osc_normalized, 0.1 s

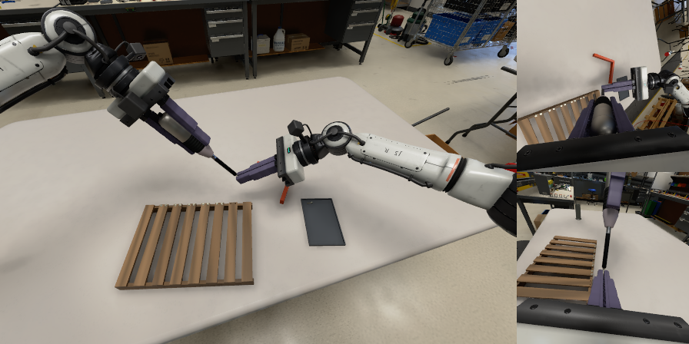R 515 54 112, 0 85 -53, 100 0 0, 2. L 514 150 231, 0 -59 -81, 0 -81 59, 36. Base. Head 1 48. Camera 149 2 542, 67 2 -74, 2 -100 0

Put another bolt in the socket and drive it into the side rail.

[-0.001, 0.000, 0.003, -0.078, 0.005, -0.004, 1.00, 0.000, 0.000, 0.000, 0.000, 0.000, 0.000, 0.59, 0.000, 0.000, 0.000, 0.000, 0.000]
